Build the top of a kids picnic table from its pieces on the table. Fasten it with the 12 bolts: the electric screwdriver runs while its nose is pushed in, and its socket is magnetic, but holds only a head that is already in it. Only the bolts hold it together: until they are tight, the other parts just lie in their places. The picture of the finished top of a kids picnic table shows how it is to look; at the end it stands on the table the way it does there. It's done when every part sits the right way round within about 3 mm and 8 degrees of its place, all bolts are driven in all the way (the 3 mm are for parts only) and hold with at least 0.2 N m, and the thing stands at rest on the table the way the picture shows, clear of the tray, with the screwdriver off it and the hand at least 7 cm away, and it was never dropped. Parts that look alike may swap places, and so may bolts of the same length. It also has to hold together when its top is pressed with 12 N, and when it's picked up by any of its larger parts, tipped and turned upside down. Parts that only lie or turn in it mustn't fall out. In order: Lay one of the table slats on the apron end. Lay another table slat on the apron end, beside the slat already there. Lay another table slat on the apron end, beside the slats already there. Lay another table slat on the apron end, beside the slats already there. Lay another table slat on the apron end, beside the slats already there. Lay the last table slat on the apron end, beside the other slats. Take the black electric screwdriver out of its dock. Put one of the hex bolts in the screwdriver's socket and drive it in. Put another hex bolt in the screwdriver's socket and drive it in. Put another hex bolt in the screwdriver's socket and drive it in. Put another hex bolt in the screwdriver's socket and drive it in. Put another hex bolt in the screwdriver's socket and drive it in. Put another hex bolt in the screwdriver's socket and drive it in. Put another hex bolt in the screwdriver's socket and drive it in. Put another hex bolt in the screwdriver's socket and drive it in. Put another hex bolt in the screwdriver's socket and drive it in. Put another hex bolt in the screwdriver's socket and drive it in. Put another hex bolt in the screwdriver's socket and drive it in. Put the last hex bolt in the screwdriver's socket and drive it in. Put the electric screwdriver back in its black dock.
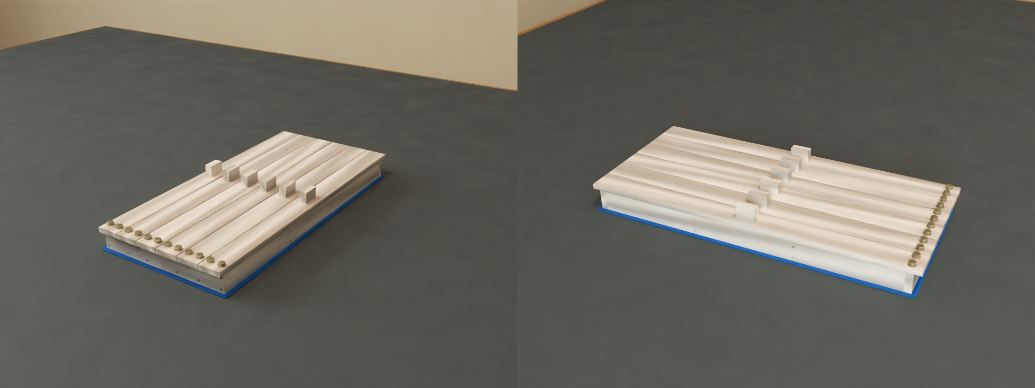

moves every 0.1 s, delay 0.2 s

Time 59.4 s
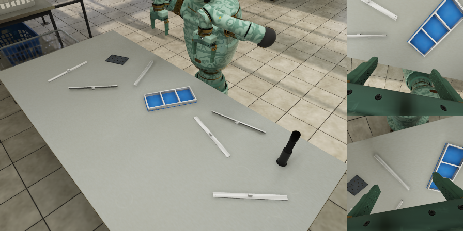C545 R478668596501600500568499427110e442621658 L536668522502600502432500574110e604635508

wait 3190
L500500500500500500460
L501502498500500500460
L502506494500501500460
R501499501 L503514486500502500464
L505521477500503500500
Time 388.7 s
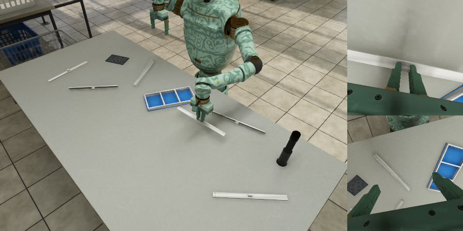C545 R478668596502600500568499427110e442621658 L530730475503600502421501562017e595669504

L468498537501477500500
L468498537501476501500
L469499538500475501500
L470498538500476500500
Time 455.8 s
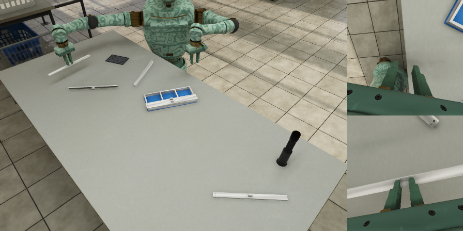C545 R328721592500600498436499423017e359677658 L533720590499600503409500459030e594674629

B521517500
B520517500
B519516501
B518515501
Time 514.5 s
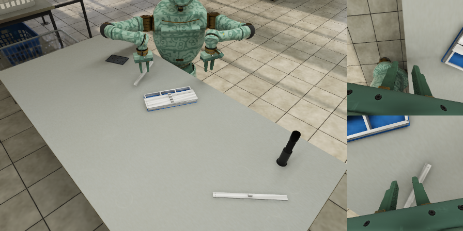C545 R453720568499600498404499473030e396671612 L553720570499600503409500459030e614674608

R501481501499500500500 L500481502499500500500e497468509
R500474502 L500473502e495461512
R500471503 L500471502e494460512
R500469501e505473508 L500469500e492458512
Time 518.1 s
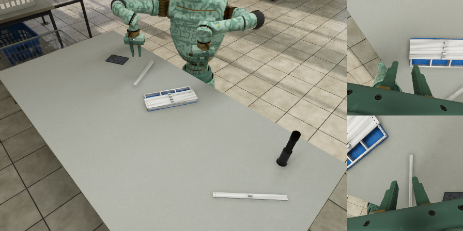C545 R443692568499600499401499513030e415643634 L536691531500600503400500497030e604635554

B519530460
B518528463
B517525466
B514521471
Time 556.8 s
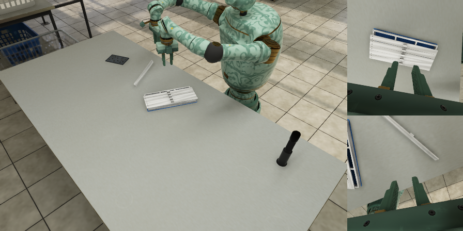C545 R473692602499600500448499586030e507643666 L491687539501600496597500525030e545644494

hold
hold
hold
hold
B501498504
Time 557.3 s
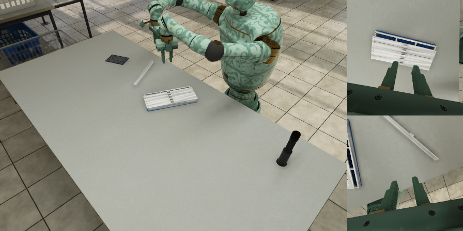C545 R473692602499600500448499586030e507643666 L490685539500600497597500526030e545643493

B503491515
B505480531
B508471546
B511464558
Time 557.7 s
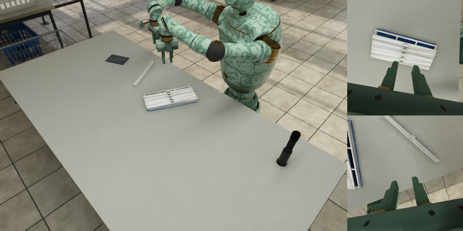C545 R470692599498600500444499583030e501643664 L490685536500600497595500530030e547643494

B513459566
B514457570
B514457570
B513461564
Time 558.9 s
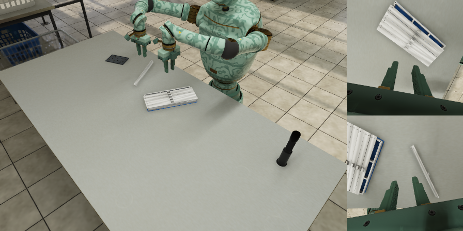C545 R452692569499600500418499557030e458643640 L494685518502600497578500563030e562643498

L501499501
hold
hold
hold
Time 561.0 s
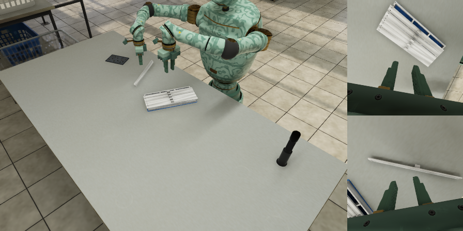C545 R445722594499600501503499600034e460662666 L493685518502600497578500562030e562643498

R496526512500513500500
R498520506500506500500
R499513503
R501508501500501501500
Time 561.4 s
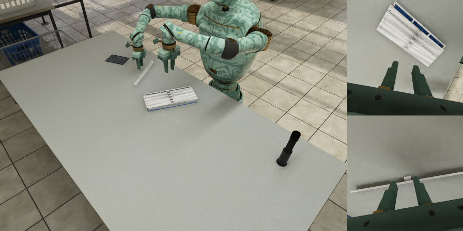C545 R443734600500600501530499595034e462666669 L493685518502600497578500562030e562643498

R501503500
R501500500500500500500
hold
hold
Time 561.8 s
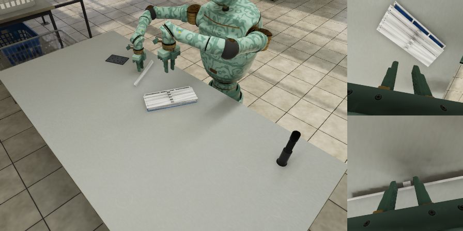C545 R442738601499600501533499595034e462667669 L493685518502600497578500562030e562643498

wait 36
R500501500
R500503501
R501506501
R503508501
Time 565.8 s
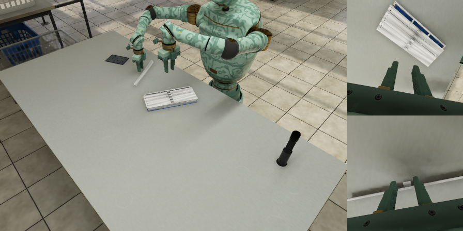C545 R442739601499600501532499595034e462667669 L493685518502600497578500562030e562643498

R505507500
R507504499
R509502498
R509501497
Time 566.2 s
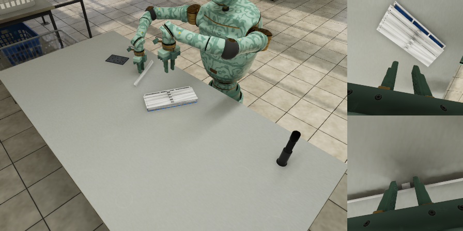C545 R444742601499600501532499595034e462668669 L493685518502600497578500562030e562643498

R509500497
R509499497
R509498498
R508499498
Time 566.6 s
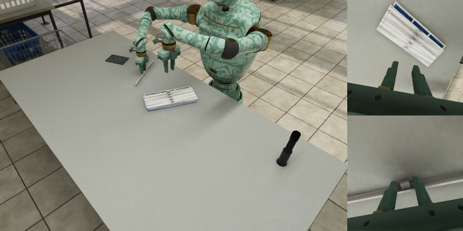C545 R448742600499600501532499595034e462669669 L493685518502600497578500562030e562643498

R508500497
R509500497
R508499498
R506499499
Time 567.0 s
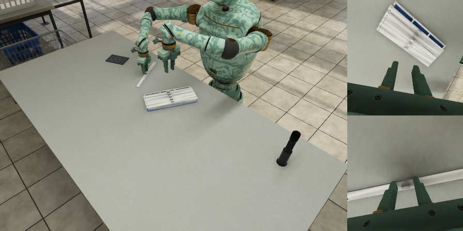C545 R451742598499600501532499595034e462669668 L493685518502600497578500562030e562643498

R504499499
hold
hold
R500500500
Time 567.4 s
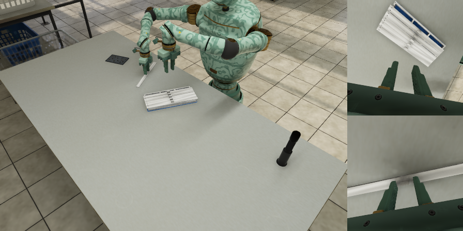C545 R453742598499600501532499595034e461669668 L493685518502600497578500562030e562643498

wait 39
R500501500
R500502500
R500503501
R501503501
hold
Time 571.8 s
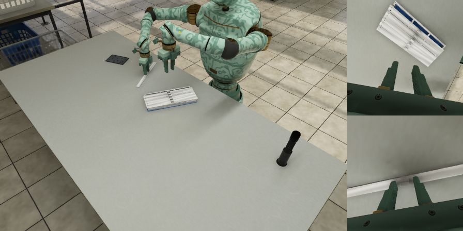C545 R453743598499600501532499595034e461670668 L493685518502600497578500562030e562643498

hold
R500499500500500500466
hold
hold
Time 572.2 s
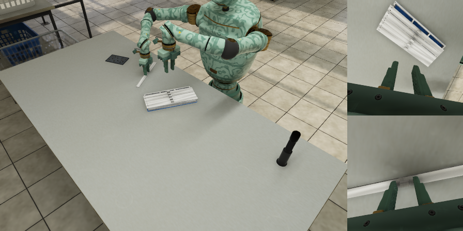C545 R453744598499600501532499595034e461670668 L493685518502600497578500562030e562643498

hold
hold
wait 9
R501495500e499494500
R501489500
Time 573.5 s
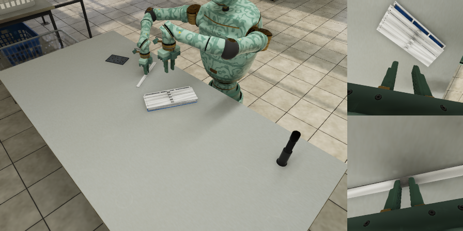C545 R453744598499600501532499595017e461670668 L493685518502600497578500562030e562643498

R501481499500501500500
R503476496500502500500
R508476489500506500500
R514481480500510500500
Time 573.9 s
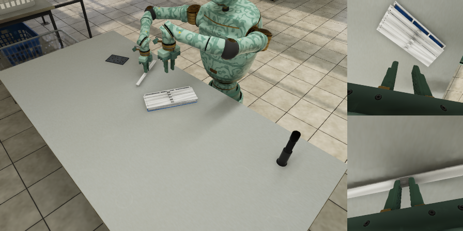C545 R453738597499600501533499594017e461667668 L493685518502600497578500562030e562643498

R521489470500515500500
R525495463500519500500
R528498460500521500500
R529498459500522500500
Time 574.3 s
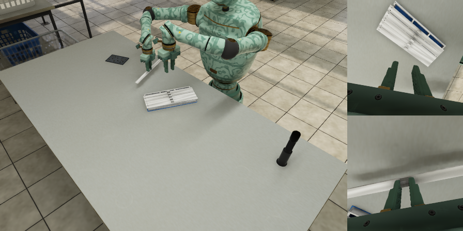C545 R460732588499600501549499587017e459666662 L493685518502600497578500562030e562643498

R531498458500523500500
R533498456500524500500
R532499458499523500500
R531499459499522500500
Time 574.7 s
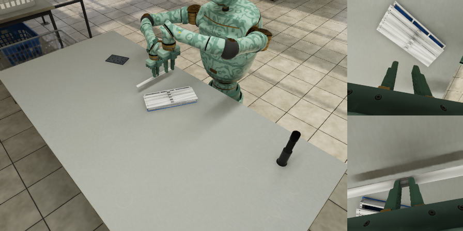C545 R472731569500600502575499566017e457670643 L493685518502600497578500562030e562643498

R528500461499520500500
R526501463499519500500
R520504471499515500500
R514507480500510500500e509505478
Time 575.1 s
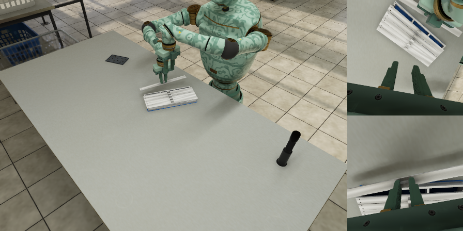C545 R485731550501600502593499536017e461676618 L493685518502600497578500562030e562643498

R507509489499505500500
R502510496499502500500
R500509500
R500505500
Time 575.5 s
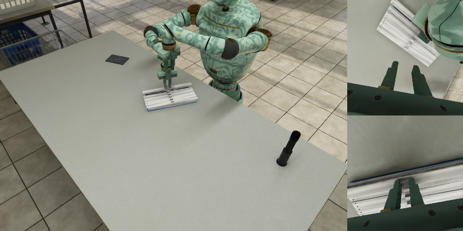C545 R489735544501600501597499526017e464678612 L493685518502600497578500562030e562643498

R500502500500500501500
hold
hold
hold
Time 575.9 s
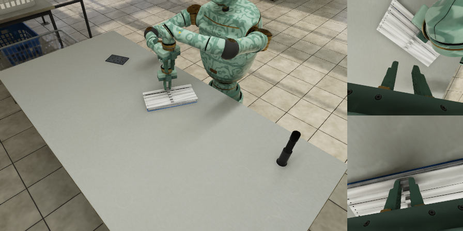C545 R489737544500600501597499526017e464679612 L493685518502600497578500562030e562643498

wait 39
R501501501
R501503501
R501503500
R500502500
R500502499
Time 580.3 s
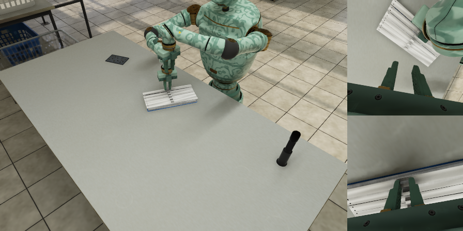C545 R489737544500600501597499526017e464680612 L493685518502600497578500562030e562643498

hold
R501501500
hold
R501500500
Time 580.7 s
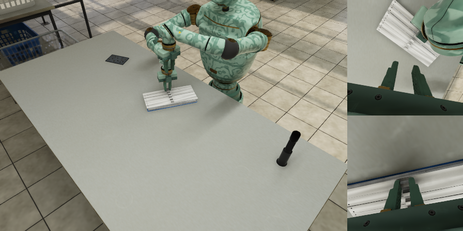C545 R489738544500600501597499526017e464680612 L493685518502600497578500562030e562643498

hold
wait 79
R500500500500500500514 L501499500500500500530
R500500500500500500513 L504499498
L508500494500499500500
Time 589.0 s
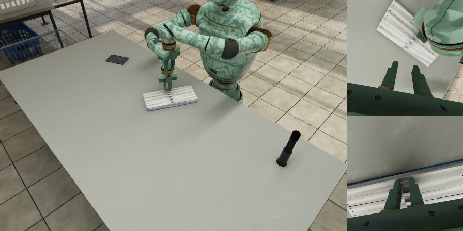C545 R489739544500600501597499526017e464680612 L493685518502600497578500562030e562643498

R501497500 L516499488
R501493500 L524498482500498500500
R501487500 L532498477500497500500
R500482501 L538500472500496500500
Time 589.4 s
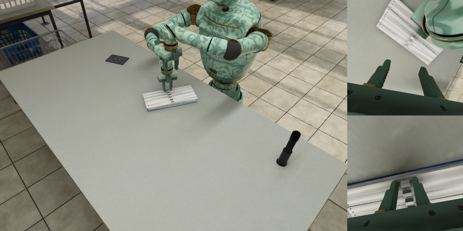C545 R489738543500600501597499526030e464680612 L498685514502600497577501563060e568643492

R500483501 L541501469500496499500
R501487501 L543500468500497499500
R501492500 L542499468500497499500
L542499466500496499500
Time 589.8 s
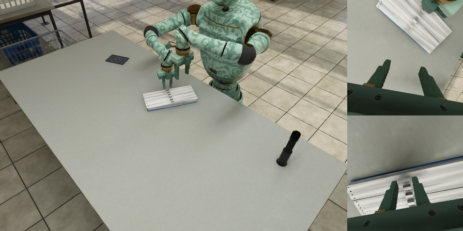C545 R489732544500600501597499526030e464677612 L512685504501600497574501567060e580643484

L541500467500496499500
L540500470500497499500
L540499470500497500500
L541499469500496500500
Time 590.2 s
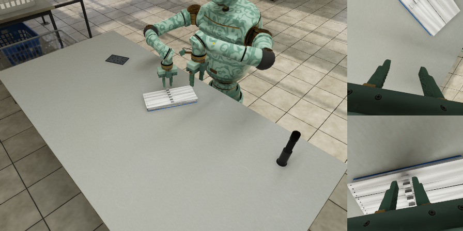C545 R489730544500600501597499526030e463676611 L529685489502600497571501571060e599644477

L542500469500496499500
L543500468500496499500
L542500467500497499500
L541499467500496499500
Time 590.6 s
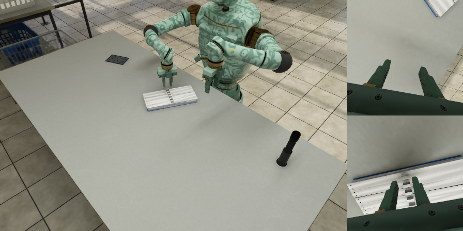C545 R489730544500600501597499526030e463676611 L546685476502600498567501574060e617646475

L540499469500496499500
L538500470500497500500
L538501469499497500500
L540502467499496499500
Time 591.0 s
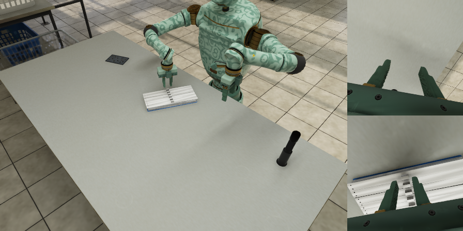C545 R489730544500600501597499526030e463676611 L564685462502600498563500578060e632649476

L542501467500496499500
L542500466500496500500
L540499469499496500500
L539500471499497500500
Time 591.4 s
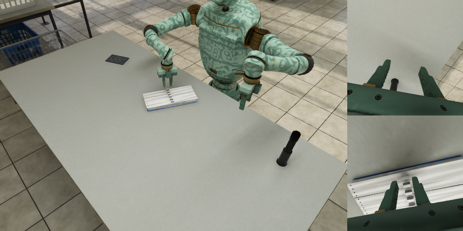C545 R489730544500600501597499526030e463676611 L583685446503600499558500581060e644653479

L539500471499497499500
L541500469500496499500
L542500469500496500500
L542499470499496500500
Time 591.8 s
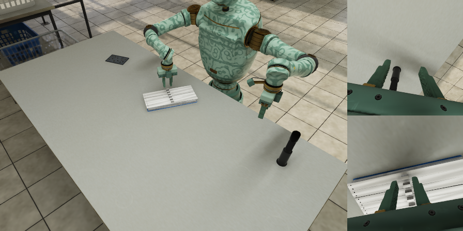C545 R489730544500600501597499526030e463676611 L597686435503600498555500584060e648654481

L540499471499497500500
L536501471499497499500
L529504476499497499500
L521506483
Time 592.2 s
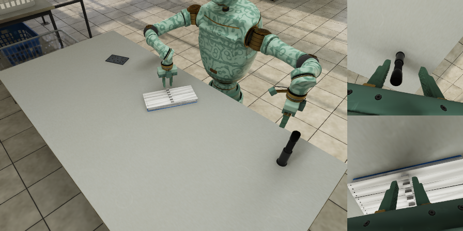C545 R489730544500600501597499526030e463676611 L615686422502600499550500587060e649654481

L513506490499499500500
L506506495
L502503497
L500500499
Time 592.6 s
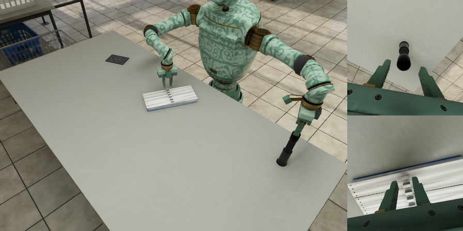C545 R489730544500600501597499526030e463676611 L625688414502600499547499588060e645654479

hold
hold
hold
hold
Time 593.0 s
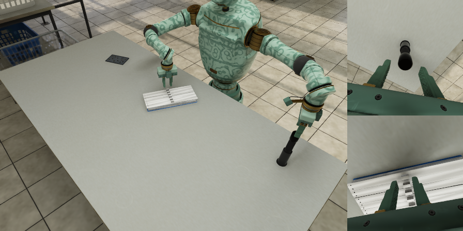C545 R489730544500600501597499526030e463676611 L625689413503600499547500588060e645654479

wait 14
L500502501
L501507501
L501515501
L500525500
L499531500
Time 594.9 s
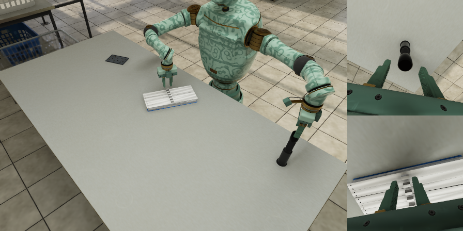C545 R489730544500600501597499526030e463676611 L625691413503600499547500588060e646655479

L500532501
L501529501499499500500
L501523501
L501516500
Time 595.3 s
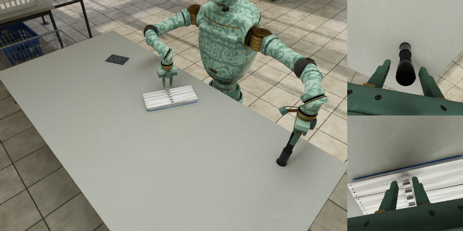C545 R489730543500600501597499526030e463676611 L625705413503600499547500588060e649660481

L500510500
L500505501500500500500
hold
hold
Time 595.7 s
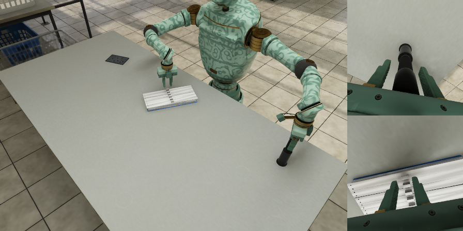C545 R489730544500600501597499526030e463676611 L625711413503600498546500589060e649661481

L500499500500500500460
L500499500500500500460
L500499500500500500460
L500499500500500500490
